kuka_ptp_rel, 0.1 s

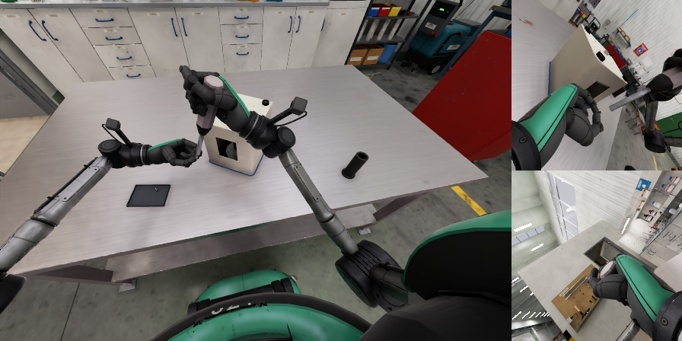R joints 18 11 -21 115 118 -34 2, 435 47 358, -27 89 36, 92 13 37, 0, tips 36 65 102, 20 36 70, 5 35 71, -9 30 68, -21 28 67. L joints 44 37 -44 75 130 -70 0, 477 63 124, -64 -76 -13, -77 63 13, 0, tips 18 -41 105, 19 -54 107, 7 -45 63, -10 -43 56, -22 -42 51. Torso joints 228. Base. Camera 139 -18 509, 57 -15 -81, -22 -98 3

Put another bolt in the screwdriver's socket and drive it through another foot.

L: PTP_REL {A1 -1.90, A2 1.02, A3 1.14, A4 2.56, A5 0.05, A6 2.89, A7 -0.53}
